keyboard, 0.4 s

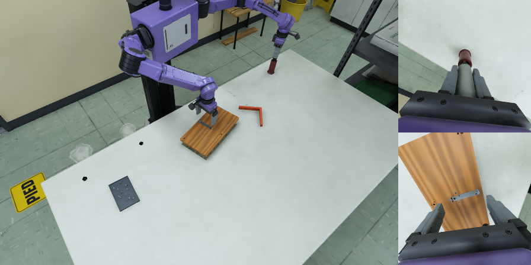R 40 970 843, 0 100 0, -72 0 69, 94. L 491 941 1349, 0 100 0, -46 0 -89, 32. Base. Camera 1088, 0 79 61, 100 0 0

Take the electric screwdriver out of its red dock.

R> a9 r12 s13 e31 x10 L> d1 r72 s1 x32
